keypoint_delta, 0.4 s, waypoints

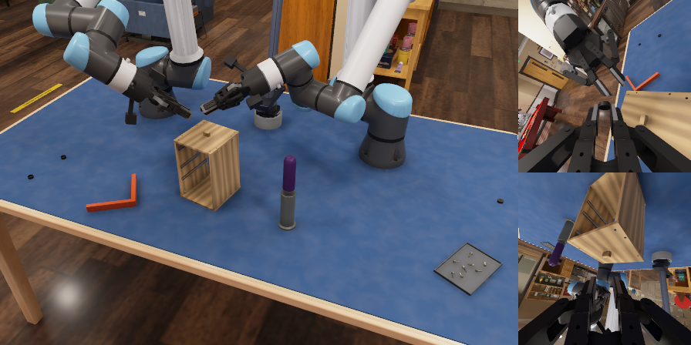R -197 567 1040, 75 64 17, -37 19 91, 25. L -119 555 1038, -87 36 -33, 3 71 71, 15. Camera 845, 0 59 81, 100 0 0

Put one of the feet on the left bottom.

R484509497509488506525468503 L496501499499487489500509511
